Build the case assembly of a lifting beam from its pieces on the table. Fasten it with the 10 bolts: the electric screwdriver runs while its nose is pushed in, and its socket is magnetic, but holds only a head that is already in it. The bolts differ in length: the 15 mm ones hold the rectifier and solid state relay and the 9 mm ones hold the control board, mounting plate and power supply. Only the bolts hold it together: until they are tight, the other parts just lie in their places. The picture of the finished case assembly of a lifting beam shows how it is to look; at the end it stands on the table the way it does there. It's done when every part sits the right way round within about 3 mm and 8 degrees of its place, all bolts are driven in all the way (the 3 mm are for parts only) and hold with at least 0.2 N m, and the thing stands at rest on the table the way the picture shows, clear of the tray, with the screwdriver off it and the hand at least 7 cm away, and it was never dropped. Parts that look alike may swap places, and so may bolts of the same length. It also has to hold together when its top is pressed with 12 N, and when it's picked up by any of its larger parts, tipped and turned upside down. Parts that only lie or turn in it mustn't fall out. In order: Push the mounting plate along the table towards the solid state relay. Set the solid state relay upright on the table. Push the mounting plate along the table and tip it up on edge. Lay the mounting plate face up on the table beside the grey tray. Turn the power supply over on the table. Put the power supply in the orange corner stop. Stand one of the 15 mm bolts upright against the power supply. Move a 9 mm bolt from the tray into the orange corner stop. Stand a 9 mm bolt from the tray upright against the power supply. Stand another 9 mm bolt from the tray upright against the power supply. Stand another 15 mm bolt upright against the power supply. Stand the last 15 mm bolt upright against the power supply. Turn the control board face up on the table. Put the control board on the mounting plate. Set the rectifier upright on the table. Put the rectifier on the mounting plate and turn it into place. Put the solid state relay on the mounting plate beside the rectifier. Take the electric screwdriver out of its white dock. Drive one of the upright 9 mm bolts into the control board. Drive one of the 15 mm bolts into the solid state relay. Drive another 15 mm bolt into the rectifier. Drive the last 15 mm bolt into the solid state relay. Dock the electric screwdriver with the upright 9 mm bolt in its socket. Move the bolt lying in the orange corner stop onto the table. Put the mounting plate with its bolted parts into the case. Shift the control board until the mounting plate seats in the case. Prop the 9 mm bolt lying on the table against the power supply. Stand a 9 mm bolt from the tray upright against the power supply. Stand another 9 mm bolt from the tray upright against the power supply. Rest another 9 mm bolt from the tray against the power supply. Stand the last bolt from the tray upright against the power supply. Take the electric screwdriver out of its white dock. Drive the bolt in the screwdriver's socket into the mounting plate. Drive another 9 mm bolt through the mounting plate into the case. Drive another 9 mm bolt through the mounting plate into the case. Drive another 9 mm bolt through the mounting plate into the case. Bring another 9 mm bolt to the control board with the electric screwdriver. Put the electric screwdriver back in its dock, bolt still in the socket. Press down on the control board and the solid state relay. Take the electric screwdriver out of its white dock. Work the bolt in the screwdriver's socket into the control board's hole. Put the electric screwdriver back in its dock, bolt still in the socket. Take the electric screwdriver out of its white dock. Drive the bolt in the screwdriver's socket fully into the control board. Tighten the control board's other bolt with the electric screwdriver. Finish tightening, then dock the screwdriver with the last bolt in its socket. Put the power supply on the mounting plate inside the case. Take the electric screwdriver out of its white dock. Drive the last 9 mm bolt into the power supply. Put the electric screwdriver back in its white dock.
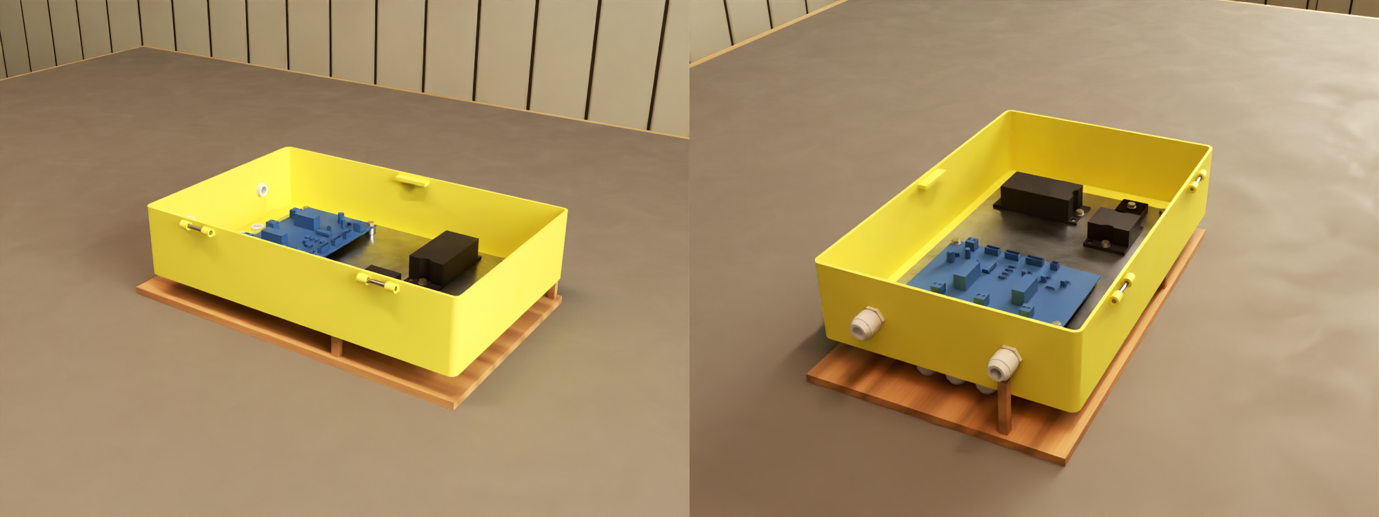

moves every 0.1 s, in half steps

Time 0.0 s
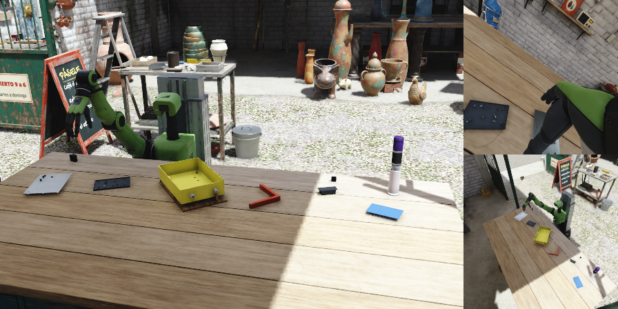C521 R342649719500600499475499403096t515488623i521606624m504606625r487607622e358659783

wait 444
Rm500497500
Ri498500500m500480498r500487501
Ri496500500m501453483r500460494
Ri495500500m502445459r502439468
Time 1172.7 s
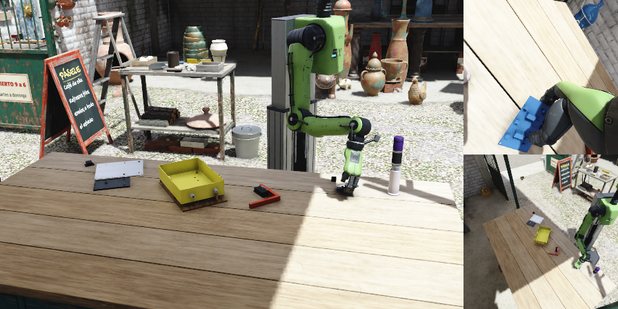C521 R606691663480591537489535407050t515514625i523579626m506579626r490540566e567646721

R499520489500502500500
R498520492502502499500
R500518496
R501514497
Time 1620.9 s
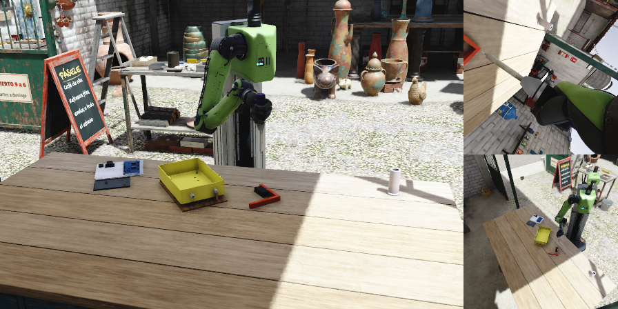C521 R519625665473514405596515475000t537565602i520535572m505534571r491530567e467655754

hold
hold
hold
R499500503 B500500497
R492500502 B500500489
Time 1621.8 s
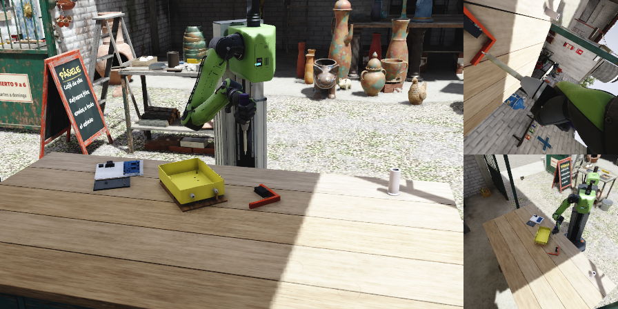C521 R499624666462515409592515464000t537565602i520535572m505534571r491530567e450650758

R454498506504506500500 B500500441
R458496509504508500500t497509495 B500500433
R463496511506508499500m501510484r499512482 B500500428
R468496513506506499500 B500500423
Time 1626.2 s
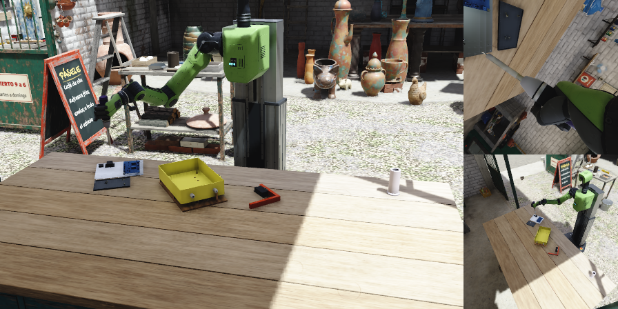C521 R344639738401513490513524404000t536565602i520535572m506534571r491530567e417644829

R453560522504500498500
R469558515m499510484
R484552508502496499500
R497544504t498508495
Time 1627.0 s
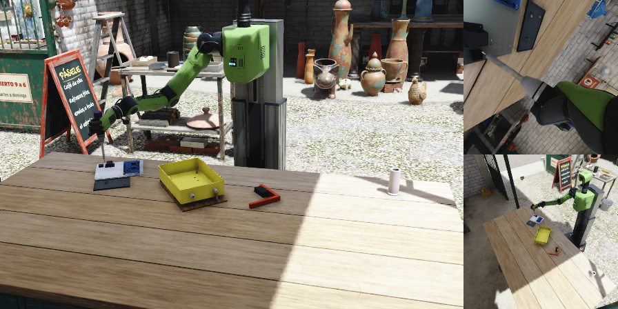C521 R337655741402513487515525404000t537565602i520535572m505534571r491530567e418644831

hold
hold
Rm500510484
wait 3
Rt497508495
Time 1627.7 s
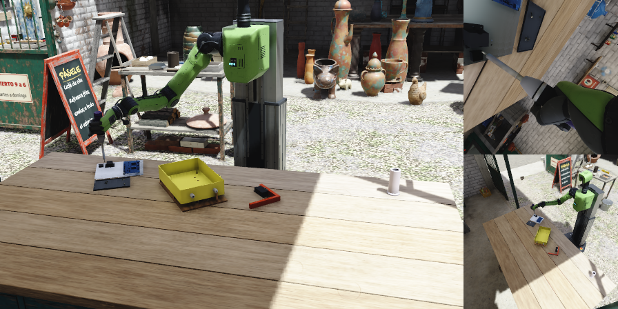C521 R337655740402513487516525404000t537565602i520535572m505534571r491530567e418644831

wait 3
Ri501508483
hold
Rt496508496
hold
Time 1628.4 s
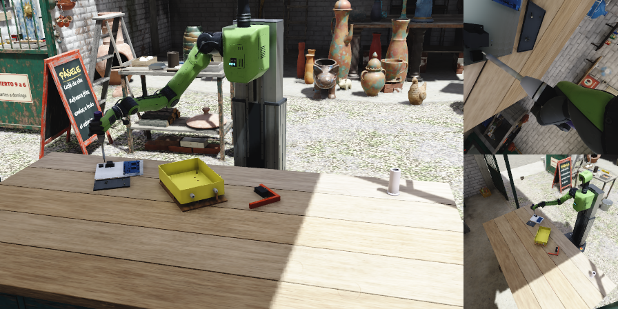C521 R337655741402513487516525404000t536565602i519535572m505534571r491530567e418645831

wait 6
Ri502508484
Rt497508494
hold
hold
hold
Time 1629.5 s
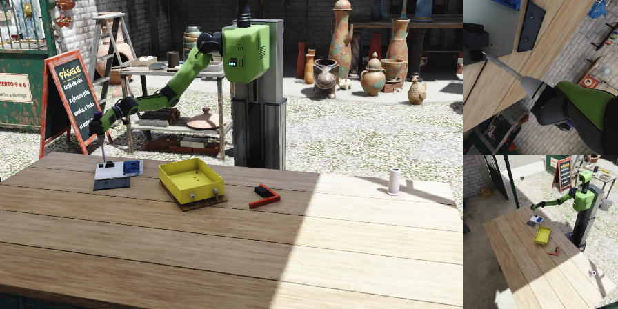C521 R337655741402513487516525404000t536566601i519535572m505534571r491530567e418644831

hold
Rm501510484
hold
hold
Rt498507496
Ri503508483
Rm500510484
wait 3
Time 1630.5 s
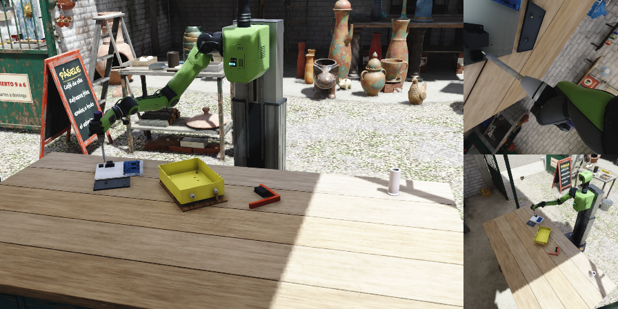C521 R337655741402513487516525404000t537565602i520535572m505534571r491530567e418644831

hold
Rr498513484
Ri502508484m499510484
hold
R507502501
R510506502501498497500
R512510501
R509512500
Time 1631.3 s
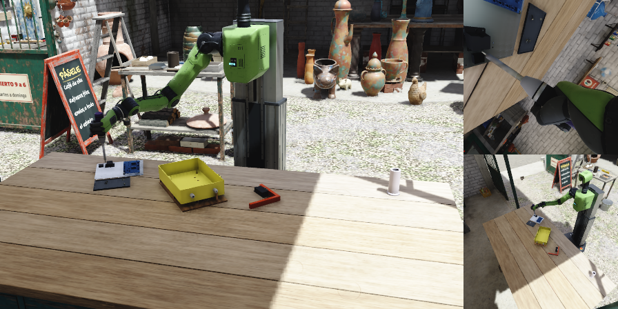C521 R338656741402513487516525404000t537565602i520535572m505534571r491530567e418645832

R505512502
R505510502t497507496
R505508502500498500500
R505506502
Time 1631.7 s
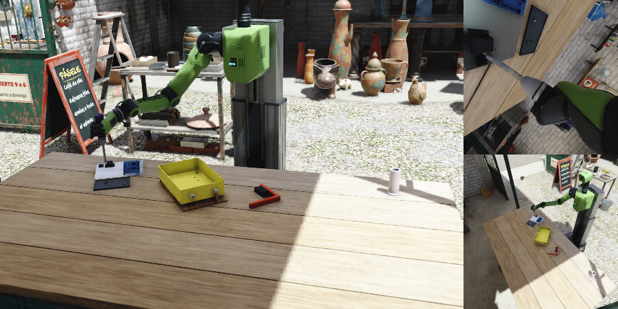C521 R338658741402513486517525405000t537565602i520535572m505534571r491530567e419645832

R505506502
R505502502501500497500m500510484
Rr499513484
hold
hold
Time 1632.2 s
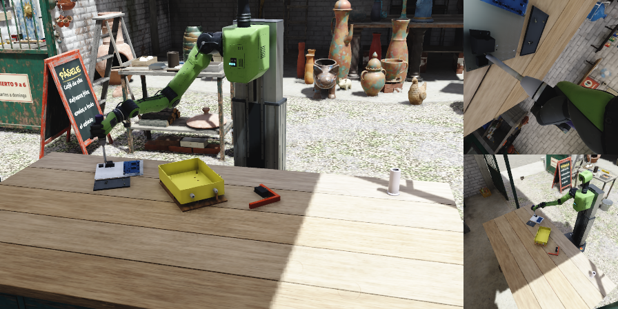C521 R338659741402513486517525405000t537565602i520535572m505534571r491530567e419645832

Ri501508483
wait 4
Rt497506496
hold
R504502500
Ri502508484
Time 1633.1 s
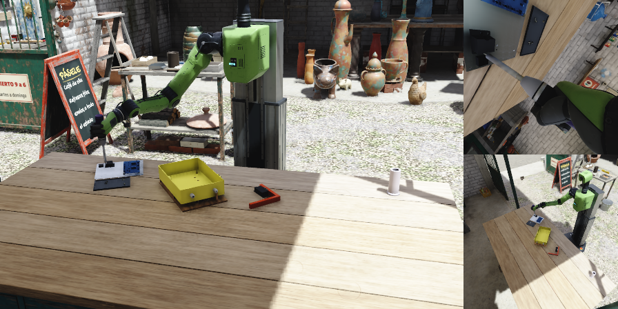C521 R338659741402513486517525405000t536565601i519535572m505534571r491530567e419645832

hold
hold
Rm501510484
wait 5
Rm500510484
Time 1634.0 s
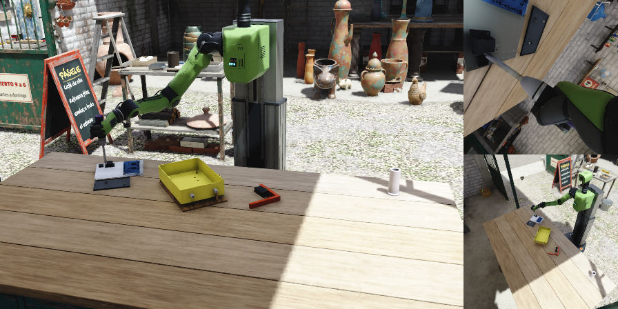C521 R338659741402513486517525405000t537565602i519535572m506534571r491530567e419645832

Rt498507496
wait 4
R504500500i502508483m499510484
hold
R506502499
R506504499
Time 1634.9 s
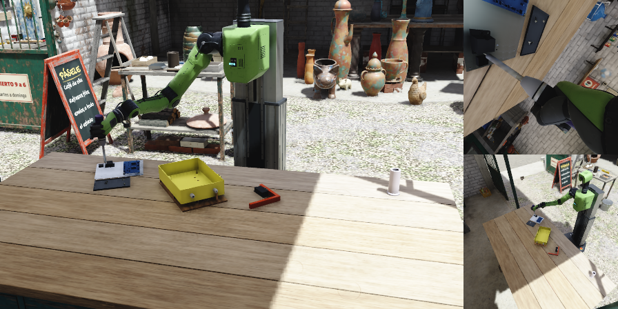C521 R338659741402513486517525405000t537565602i519535572m505534571r491530567e419645832

hold
R505502502
R505502502
R505504502
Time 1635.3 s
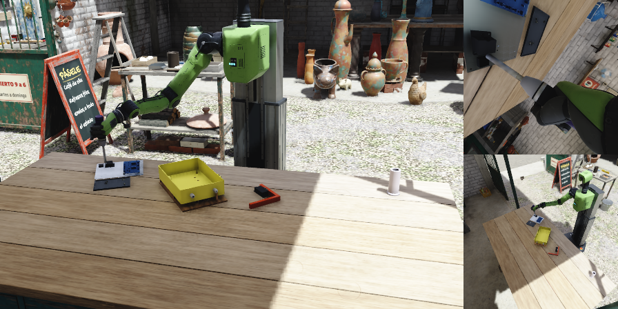C521 R338660741402514486517525405000t537565602i519535572m505534571r491530567e419646832

R504504500m500510484
Ri503508484
R504502500
hold
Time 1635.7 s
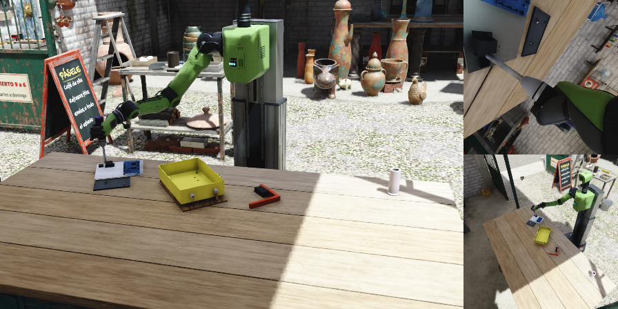C521 R338660741402514486517525405000t537565602i520535572m505534571r491530567e419646831

hold
hold
hold
hold
hold
Ri502508484
hold
Rm500510484
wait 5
R505504502499498498500
R505506502
R505508502t497508496
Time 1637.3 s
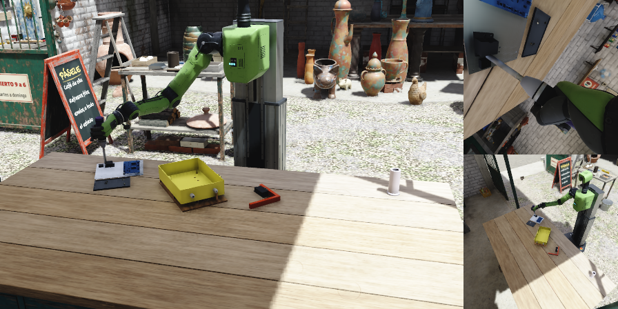C521 R338661741402514485518525405000t537565602i520535572m505534571r491530567e420646832

R504506500
R504506500i501508483
R502506499502500499500
R500510496506500499500
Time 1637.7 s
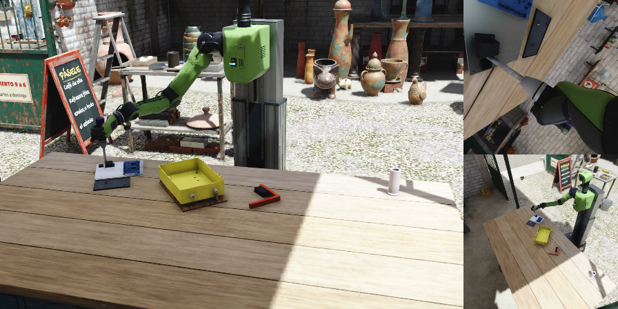C521 R338662741402513485518526405000t537565602i519535572m505534571r491530567e420646831

R498512492508502498500
R496512491509502500500
R497510493
R496508497504500500500
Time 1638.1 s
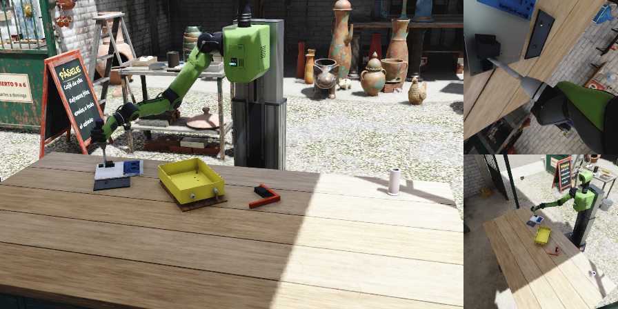C521 R339663739402513487517530406000t536565603i519535572m505534571r491530567e421647828

hold
R494506501t497508494i502508484m501510484
hold
R494506501
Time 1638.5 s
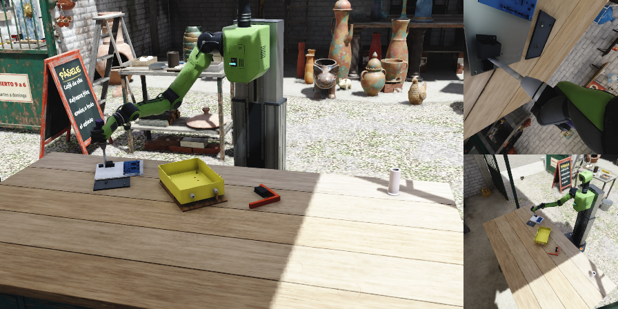C521 R339663739402513487517531406000t536566601i519535572m506534571r491530567e421647828

hold
R494506501
R494506501502500499500t497507496i503508484
hold
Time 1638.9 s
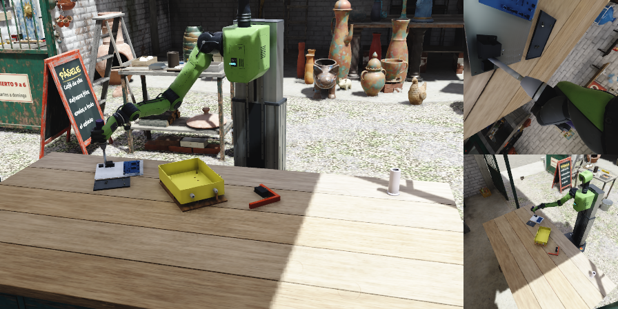C521 R339663739402513487517532407000t536566601i520535572m506534571r491530567e421647827

R494506501
hold
hold
hold
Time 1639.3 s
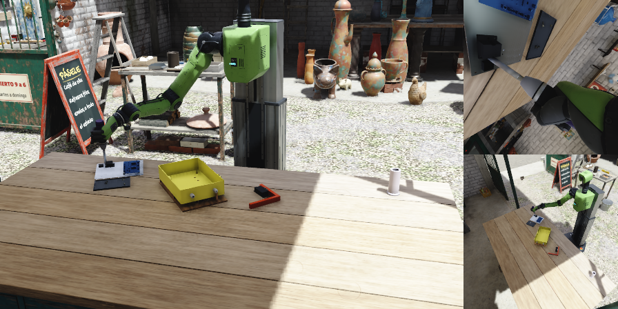C521 R339663738402513487517532407000t536566602i520535572m506534571r491530567e421647827

Rm500510484
R495506503
hold
Rt498507496
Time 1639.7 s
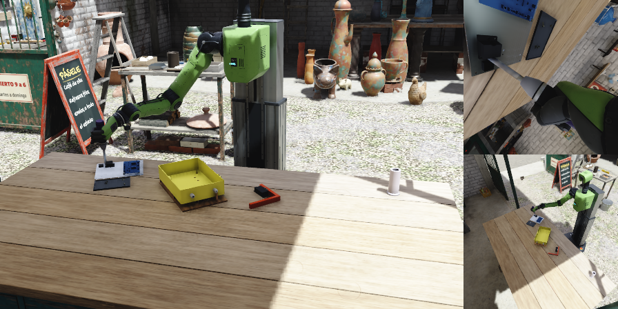C521 R339663738402513487517532407000t536566602i520535572m506534571r491530567e421647827

hold
R495508503
hold
hold
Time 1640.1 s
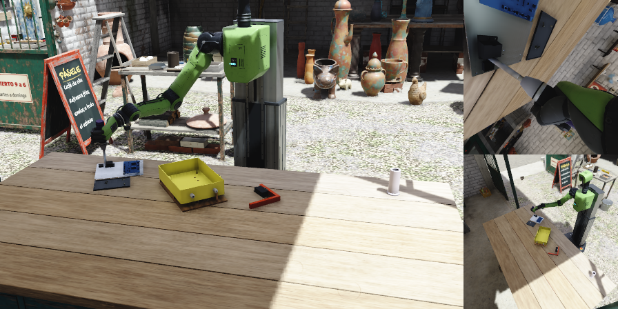C521 R339663738402513487517532407000t537565602i520535572m506534571r491530567e421647827

hold
hold
R494506501
hold
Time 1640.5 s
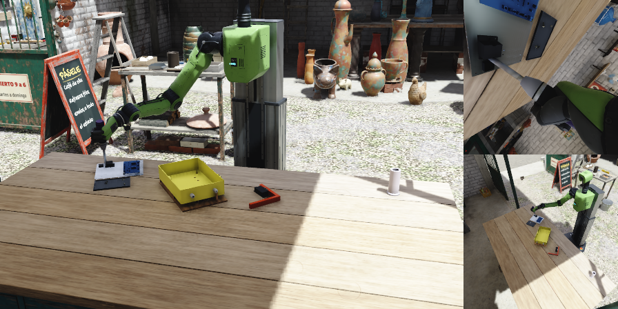C521 R339664738402513487517532407000t537565602i520535572m506534571r491530567e421647827

hold
hold
R495506503i502508483
hold
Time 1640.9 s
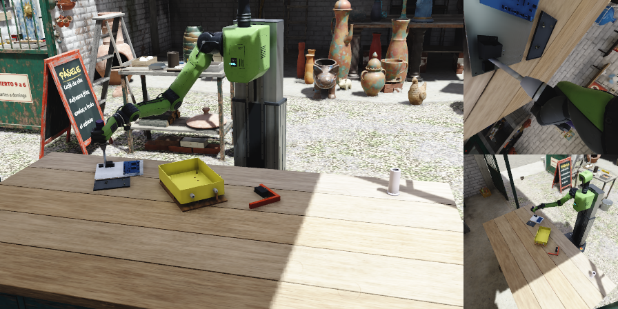C521 R339664738402513487517532407000t537565602i520535572m506534571r491530567e421647827

hold
Rm500510484
hold
R495506503
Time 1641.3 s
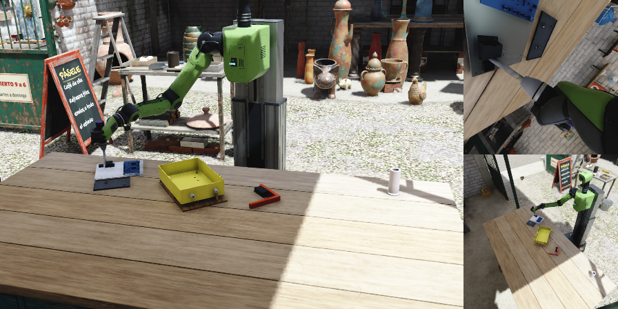C521 R339664738402513487517532407000t537565602i520535572m505534571r491530567e421647827

hold
hold
R495506503
hold
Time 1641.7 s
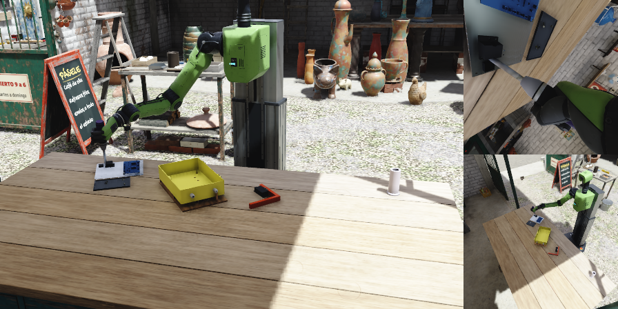C521 R339664738402513487517532407000t537565602i520535572m505534571r491530567e421647827

hold
R495506503499500498500
Rt497507496
hold
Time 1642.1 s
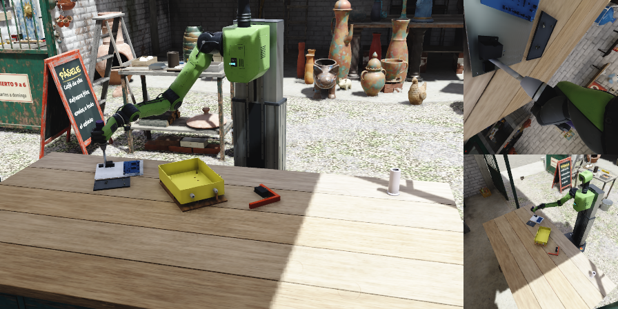C521 R339664739402513487517532407000t537565602i520535572m505534571r491530567e421647827

R494506501
hold
R495508503
hold
